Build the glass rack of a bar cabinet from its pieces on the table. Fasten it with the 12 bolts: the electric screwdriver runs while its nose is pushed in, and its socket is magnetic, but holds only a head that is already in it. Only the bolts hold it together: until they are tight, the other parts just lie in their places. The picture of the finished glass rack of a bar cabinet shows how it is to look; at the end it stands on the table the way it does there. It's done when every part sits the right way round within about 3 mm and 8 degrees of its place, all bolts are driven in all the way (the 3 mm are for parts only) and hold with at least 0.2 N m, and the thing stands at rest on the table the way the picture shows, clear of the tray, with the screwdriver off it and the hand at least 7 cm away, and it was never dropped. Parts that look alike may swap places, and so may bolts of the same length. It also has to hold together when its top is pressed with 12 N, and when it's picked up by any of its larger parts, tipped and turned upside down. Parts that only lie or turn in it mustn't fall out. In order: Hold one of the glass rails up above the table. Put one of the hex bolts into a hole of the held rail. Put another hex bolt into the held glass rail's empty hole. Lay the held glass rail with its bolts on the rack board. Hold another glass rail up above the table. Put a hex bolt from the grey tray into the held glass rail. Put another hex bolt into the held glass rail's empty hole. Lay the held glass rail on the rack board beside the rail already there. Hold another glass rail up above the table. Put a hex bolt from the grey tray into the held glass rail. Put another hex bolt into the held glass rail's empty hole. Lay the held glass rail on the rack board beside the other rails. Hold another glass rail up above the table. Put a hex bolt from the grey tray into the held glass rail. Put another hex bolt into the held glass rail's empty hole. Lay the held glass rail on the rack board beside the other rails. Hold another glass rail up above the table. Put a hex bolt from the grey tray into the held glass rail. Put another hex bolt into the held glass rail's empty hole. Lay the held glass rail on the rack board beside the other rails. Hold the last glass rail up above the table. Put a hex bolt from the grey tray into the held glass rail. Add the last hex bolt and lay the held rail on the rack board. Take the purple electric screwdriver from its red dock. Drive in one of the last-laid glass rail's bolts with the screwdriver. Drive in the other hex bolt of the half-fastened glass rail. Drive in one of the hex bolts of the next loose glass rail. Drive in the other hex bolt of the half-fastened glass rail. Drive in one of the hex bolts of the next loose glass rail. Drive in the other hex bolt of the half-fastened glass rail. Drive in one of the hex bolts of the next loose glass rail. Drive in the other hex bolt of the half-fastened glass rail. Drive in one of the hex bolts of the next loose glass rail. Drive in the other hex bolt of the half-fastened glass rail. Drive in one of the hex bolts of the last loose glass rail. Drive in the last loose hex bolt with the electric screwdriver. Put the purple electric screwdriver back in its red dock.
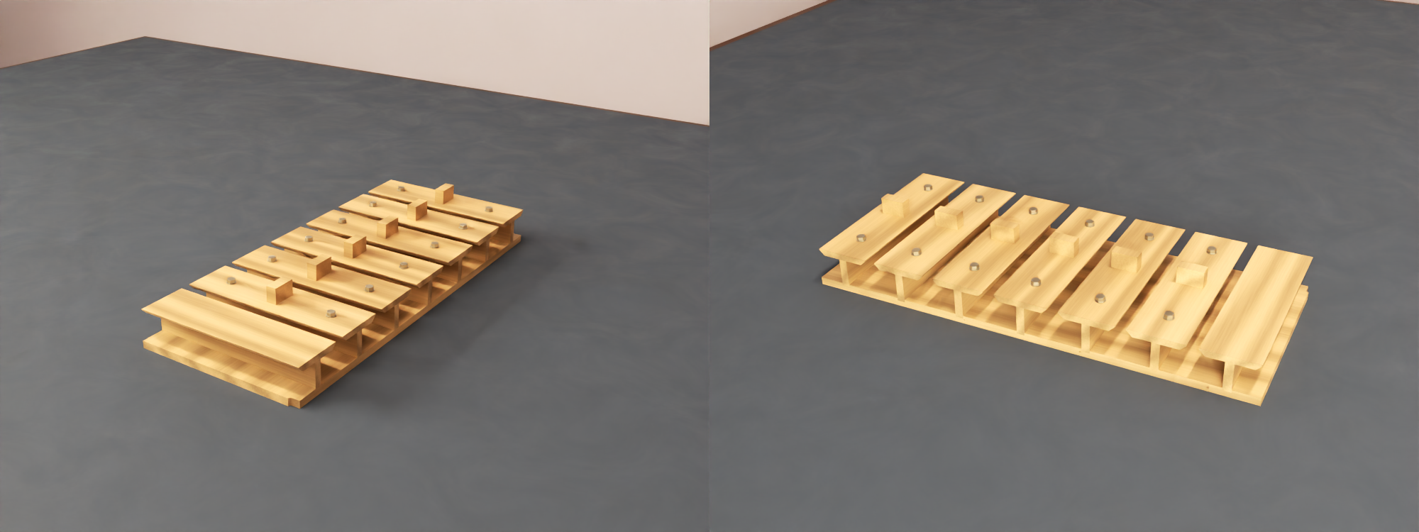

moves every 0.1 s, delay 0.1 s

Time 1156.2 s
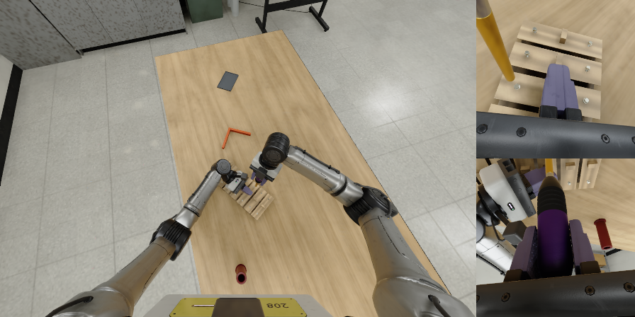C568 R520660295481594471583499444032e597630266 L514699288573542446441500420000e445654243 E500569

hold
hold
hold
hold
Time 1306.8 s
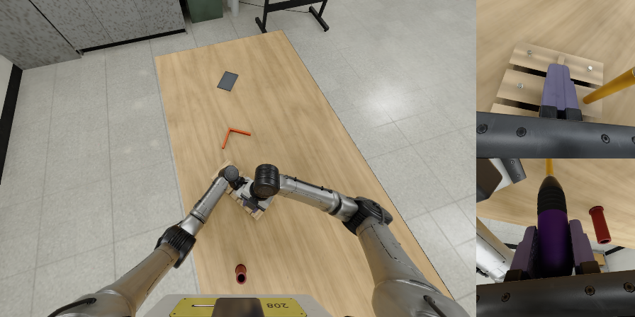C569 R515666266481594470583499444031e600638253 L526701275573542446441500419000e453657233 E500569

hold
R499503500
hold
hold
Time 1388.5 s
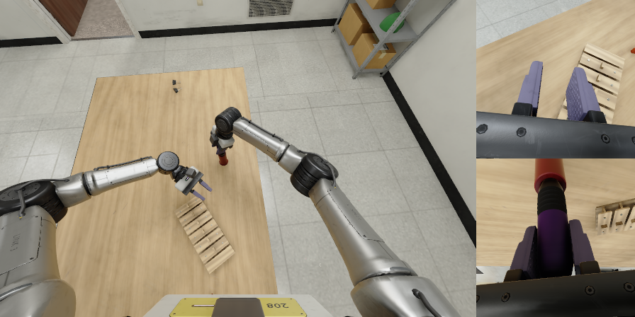C569 R477671327471594483549500413031e553621282 L469664276573543446441500420030e375607261 E500569

R499500499499500501500
hold
hold
hold
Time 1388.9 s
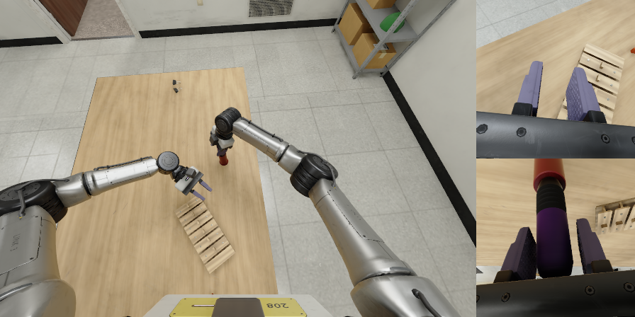C568 R479666328470594482550500414050e556616285 L472659278573543447441500419030e378603261 E500569

hold
R501499500
R502494501
R504487503
R508478505
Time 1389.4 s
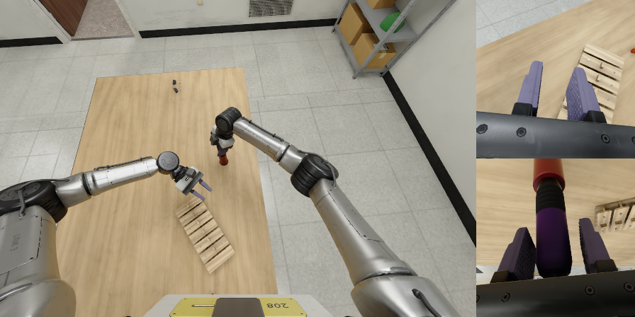C568 R480664329470594482550500414050e557615285 L472659278573543447441500419030e378603261 E500569

R511471506
R511468506
R509470506
R506478505
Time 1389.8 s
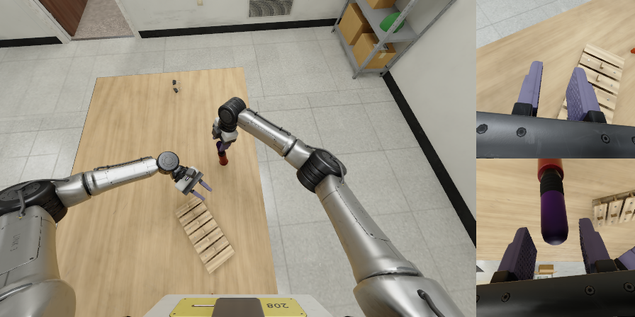C568 R484653331470594482550500413050e562611288 L472659278573543447441500419030e378603261 E500569

R504486503
R502493500
hold
R500500500
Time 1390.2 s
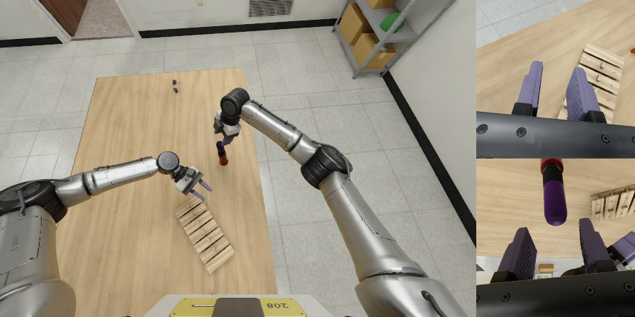C568 R486647332470594482550500414050e563610289 L472659278573543447441500419030e378603261 E500569

hold
hold
hold
hold
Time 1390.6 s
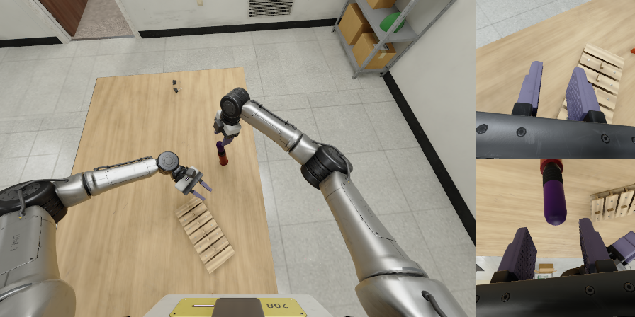C568 R486647332470594482550500414050e563610289 L472659278573543447441500419030e378603261 E500569

hold
hold
hold
hold
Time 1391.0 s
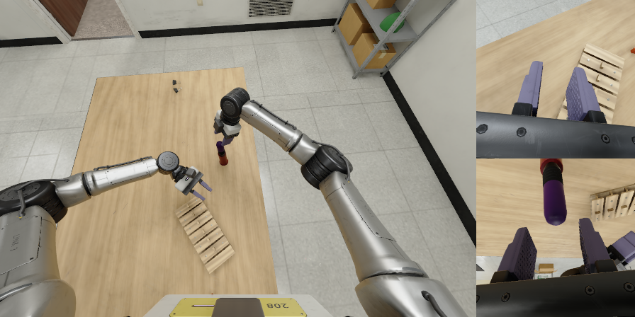C568 R486647332470594482550500414050e563610289 L472659278573543447441500419030e378603261 E500569

done
